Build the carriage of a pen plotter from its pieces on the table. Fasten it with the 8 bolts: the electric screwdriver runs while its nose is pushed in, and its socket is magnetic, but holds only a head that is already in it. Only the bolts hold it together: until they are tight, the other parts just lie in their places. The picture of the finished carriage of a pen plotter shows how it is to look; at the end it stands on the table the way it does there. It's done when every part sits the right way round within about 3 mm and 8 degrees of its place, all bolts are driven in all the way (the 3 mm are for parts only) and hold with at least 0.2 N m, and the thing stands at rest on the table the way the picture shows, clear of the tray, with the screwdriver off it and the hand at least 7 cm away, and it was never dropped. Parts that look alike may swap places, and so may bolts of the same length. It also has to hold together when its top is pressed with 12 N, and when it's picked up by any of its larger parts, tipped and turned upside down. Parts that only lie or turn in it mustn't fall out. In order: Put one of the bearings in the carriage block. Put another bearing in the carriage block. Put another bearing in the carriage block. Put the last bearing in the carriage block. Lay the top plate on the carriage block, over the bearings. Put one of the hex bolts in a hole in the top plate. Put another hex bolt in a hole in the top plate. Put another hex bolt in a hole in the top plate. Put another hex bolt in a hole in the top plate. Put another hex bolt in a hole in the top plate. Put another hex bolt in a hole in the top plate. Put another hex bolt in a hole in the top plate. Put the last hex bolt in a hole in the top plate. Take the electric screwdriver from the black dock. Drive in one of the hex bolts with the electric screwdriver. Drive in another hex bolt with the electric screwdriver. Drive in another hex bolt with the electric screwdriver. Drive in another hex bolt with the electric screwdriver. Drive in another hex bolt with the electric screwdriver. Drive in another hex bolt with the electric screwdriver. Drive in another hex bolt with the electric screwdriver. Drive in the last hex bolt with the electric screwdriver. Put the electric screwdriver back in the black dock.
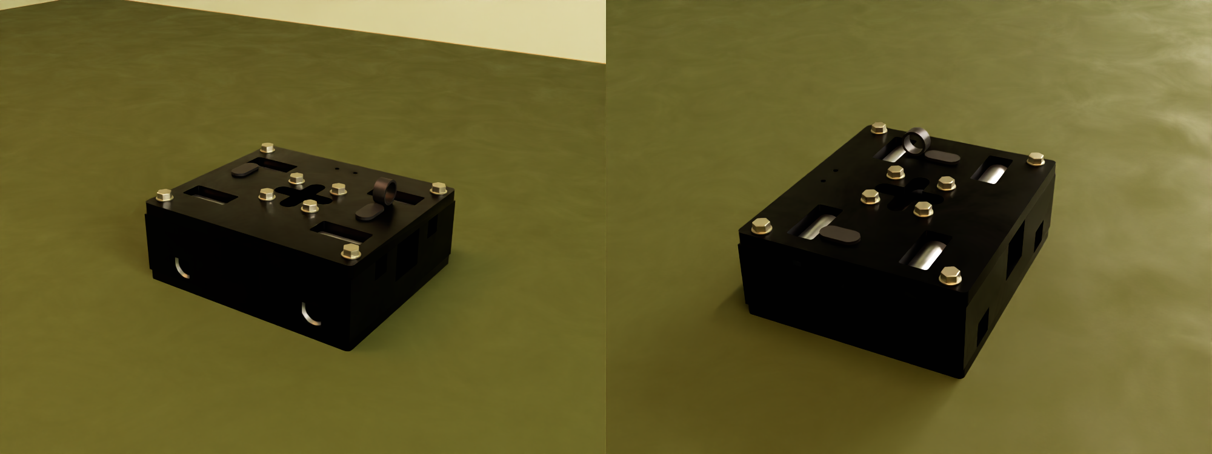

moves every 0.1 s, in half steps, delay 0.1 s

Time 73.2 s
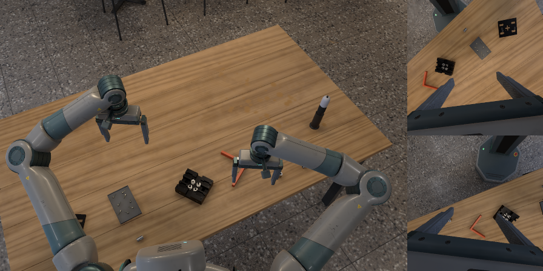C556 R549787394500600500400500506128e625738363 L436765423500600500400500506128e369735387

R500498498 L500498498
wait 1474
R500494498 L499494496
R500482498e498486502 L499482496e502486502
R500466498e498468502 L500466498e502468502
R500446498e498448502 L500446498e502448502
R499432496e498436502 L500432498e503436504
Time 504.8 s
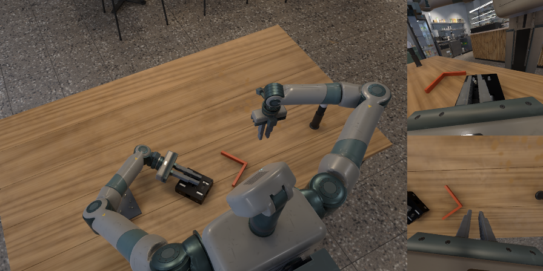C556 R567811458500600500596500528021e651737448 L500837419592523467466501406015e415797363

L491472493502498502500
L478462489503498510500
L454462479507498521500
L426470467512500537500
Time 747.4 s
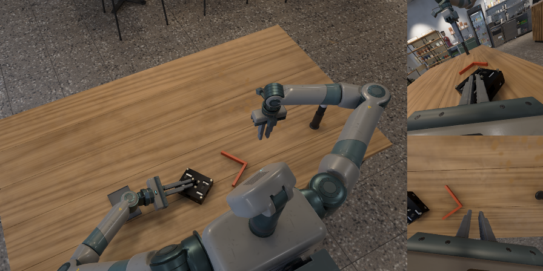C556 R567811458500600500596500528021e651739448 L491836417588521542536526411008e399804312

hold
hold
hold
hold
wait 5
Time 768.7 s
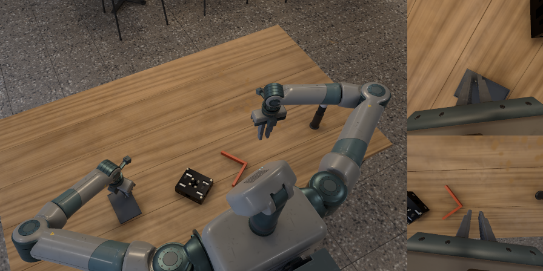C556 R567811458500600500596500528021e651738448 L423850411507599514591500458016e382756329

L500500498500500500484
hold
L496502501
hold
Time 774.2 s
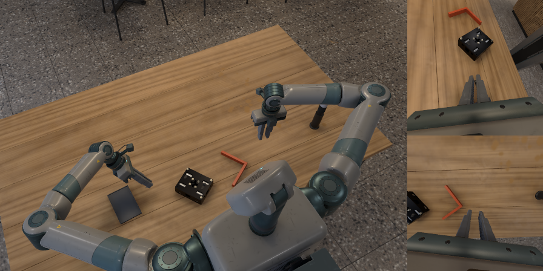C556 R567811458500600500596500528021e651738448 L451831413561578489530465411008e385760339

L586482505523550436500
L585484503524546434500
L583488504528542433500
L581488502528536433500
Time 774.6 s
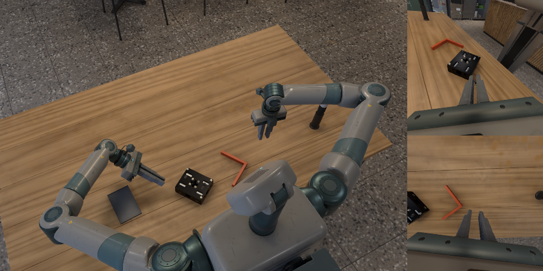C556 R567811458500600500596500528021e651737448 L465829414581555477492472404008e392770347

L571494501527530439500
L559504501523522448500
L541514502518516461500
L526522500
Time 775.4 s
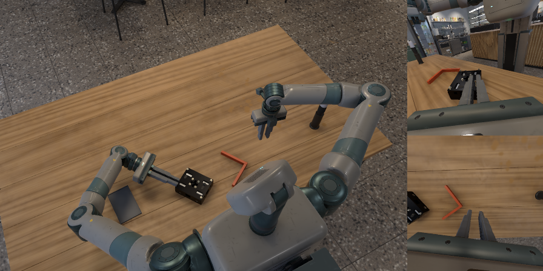C556 R567811458500600500596500528021e651737448 L478832415591525468467499406008e406790355

hold
L500502498
hold
hold
hold
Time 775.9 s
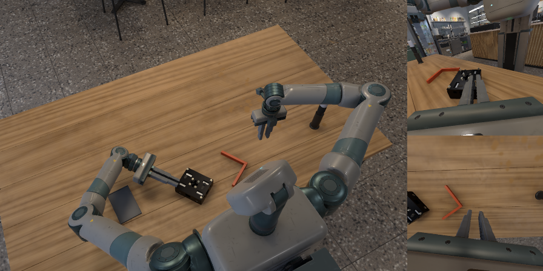C556 R567811458500600500596500528021e651737448 L478833415591525468467499406008e406790355

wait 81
L500502498
L500504498498500500500
L500506498
L500506498
hold
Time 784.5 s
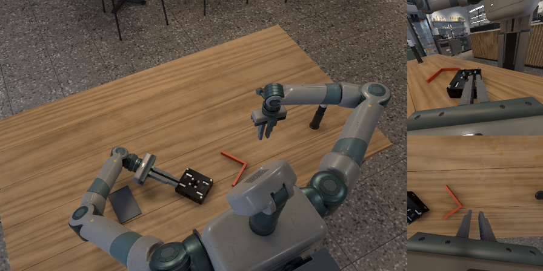C556 R567811458500600500596500528021e651737448 L478834415591525468467498406008e407791356

L500504498
L502504498500500498500
L501502496497500492500
L499500496494500485500
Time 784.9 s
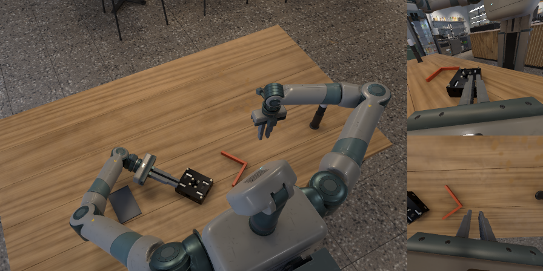C556 R567811458500600500596500528021e651737448 L478835415591524467467498406008e407791356

L496500499493500479500
L496500499492500475500
L496500499492500477500
L498504498493500483500
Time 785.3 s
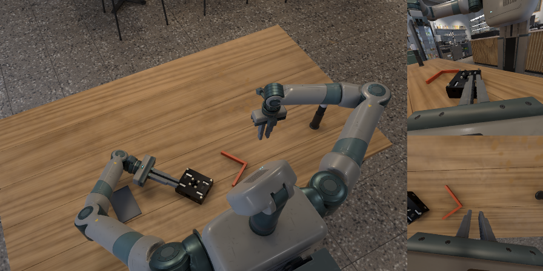C556 R567811458500600500596500528021e651737448 L478835415593514467467498406008e411795357

L498506498
hold
L500502498
hold
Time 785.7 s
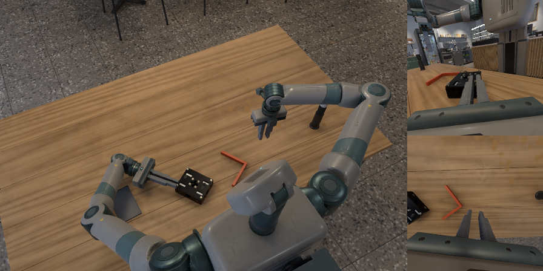C556 R567811458500600500596500528021e651737448 L477836415594506467467497406008e414798359

hold
hold
hold
hold
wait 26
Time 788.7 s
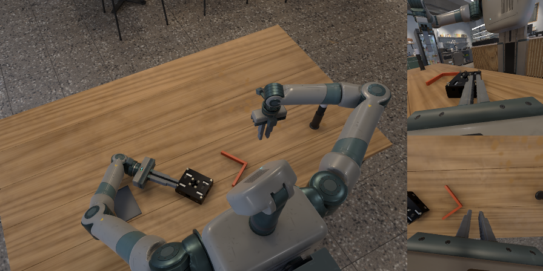C556 R567811458500600500596500528021e651737448 L477836415594506466467497406008e414798359

hold
hold
hold
hold
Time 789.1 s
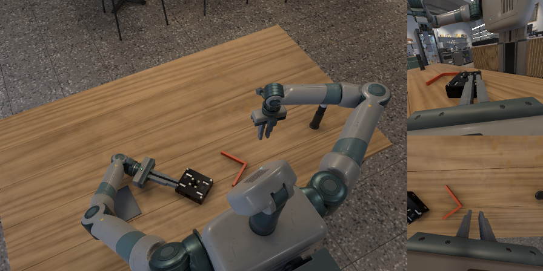C556 R567811458500600500596500528021e651737448 L477836415594506466467497406008e414798359

hold
hold
hold
hold
hold
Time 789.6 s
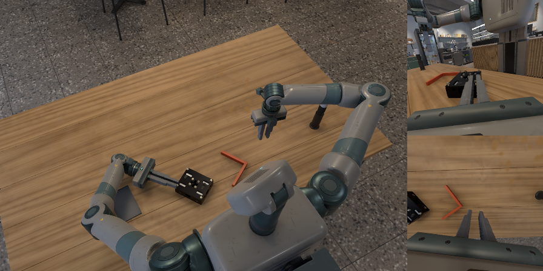C556 R567811458500600500596500528021e651737448 L477836415594506466467497406008e414798359

hold
hold
hold
hold
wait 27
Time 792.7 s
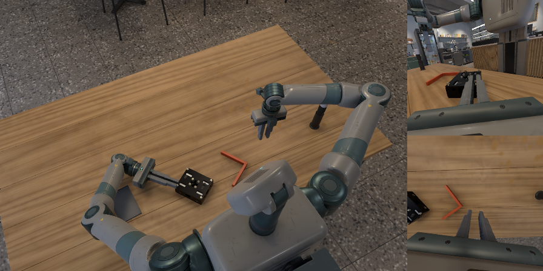C556 R567811458500600500596500528021e651737448 L477836415594506466467497406008e414798359

hold
hold
hold
hold
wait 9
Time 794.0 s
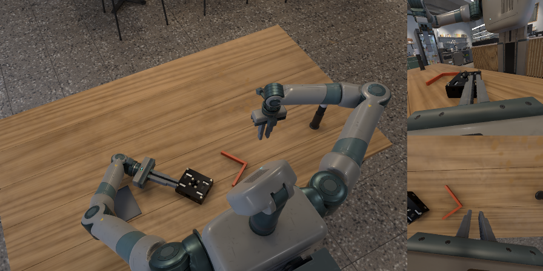C556 R567811458500600500596500528021e651737448 L477836415594506466467497406008e414798359

hold
hold
hold
hold
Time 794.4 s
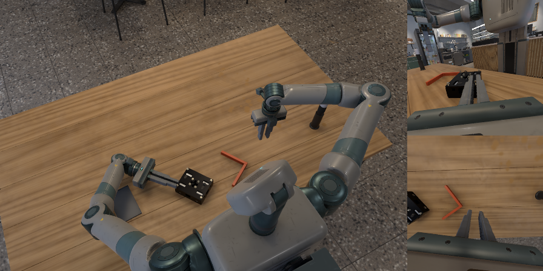C556 R567811458500600500596500528021e651737448 L477836415594506466467497406008e414798359

hold
hold
hold
hold
hold
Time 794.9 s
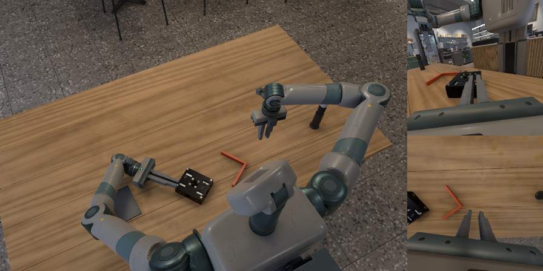C556 R567811458500600500596500528021e651737448 L477836415594506466467497406008e414798359

hold
hold
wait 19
L500498498500500500514
L500498498500500500507
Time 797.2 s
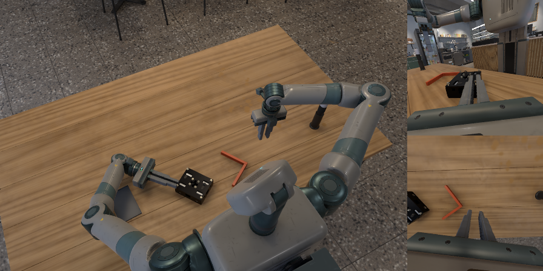C556 R567811458500600500596500528021e651737448 L477836415594506466467497406008e414798359

hold
hold
R500498498500500500504
R504494501500504500500 L501490496
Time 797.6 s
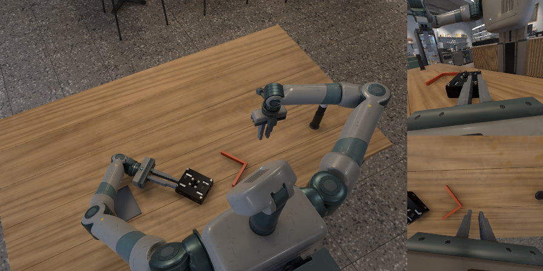C556 R567811458500600500596500528023e651737448 L477836415594506466467497406015e414798359

R513490508500510500513 L499480496
R534480521500522500500 L490462489503500504500e468476487
R554472534500534500515 L475446482503500510500
R576462547502548500500 L450436465507500519500
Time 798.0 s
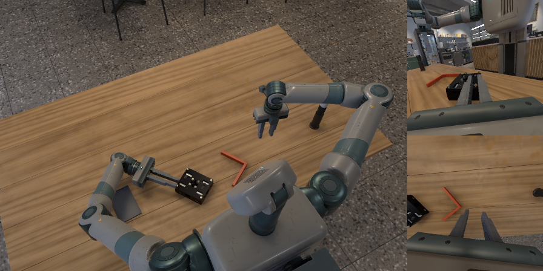C556 R570809461500600500598500522052e653737447 L477833414594507466467497406015e413797358

R593456555502558500505 L428434452510500529500
R602450562502564500500 L408438439514500536500
R609446565500566500500 L393440433516500542500
R609446569500568498500e546486457 L384444428517500544500e418400409
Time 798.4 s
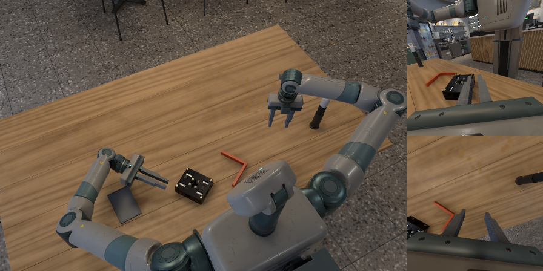C556 R585802470500600500599500490058e663736439 L465823407591524467467497406015e399786349

R612448572500568498500 L380448429517500546500
R614454572500568498500 L378454427517500546500
R616460570500570498500 L376460426517500546500
R617468567502570498500 L380462427515500544500
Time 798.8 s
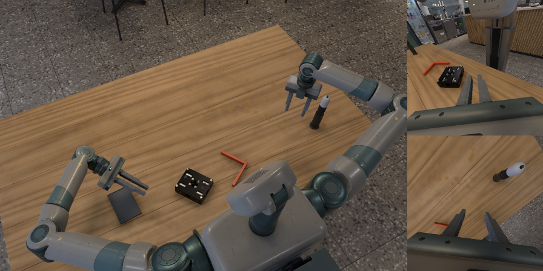C556 R603794482500600499589500454058e670735432 L446815396582550472468498405015e386770333

R619472565502570498500 L385464432514500542500e467426414
R619476565502570498500 L407470443512502537500
R619478567502572498500e510494488 L429478458508502527500
R613482564502568498500 L458486474505502518500
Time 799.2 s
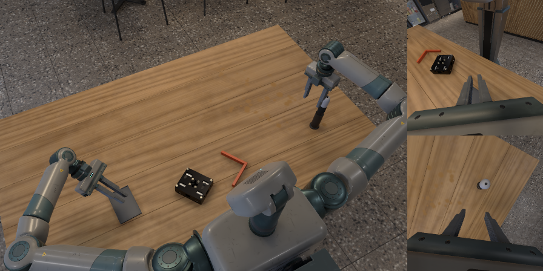C556 R622790493500600499564499423058e674735428 L429809385568569476469499405015e380758317

R602490558502562498500
R578504545502548498500
R553516532502534498500
R531522518
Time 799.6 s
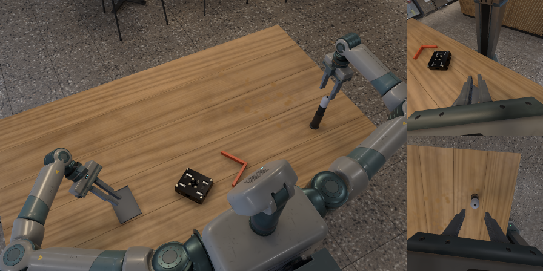C556 R637789502500600499535499406058e675734427 L425808383564573477468498405015e379754314

R517522506
R508516499
hold
hold
